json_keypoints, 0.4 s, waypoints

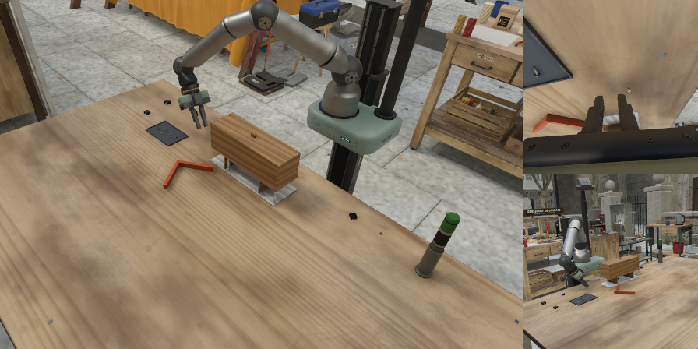R 497 -307 807, 10 55 -83, -99 17 0, 19. Base. Camera 1252 696 1620, -57 -51 -65, -70 71 6
{"arm": {"points": [485.2, -373.3, 906.8, 516.5, -310.3, 807.5, 477.8, -303.6, 807.4]}, "base": [0.0, 0.0, 0.000]}

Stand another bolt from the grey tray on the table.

{"arm": {"points": [521.5, -333.4, 924.4, 539.4, -326.2, 804.9, 508.2, -319.6, 804.8]}}
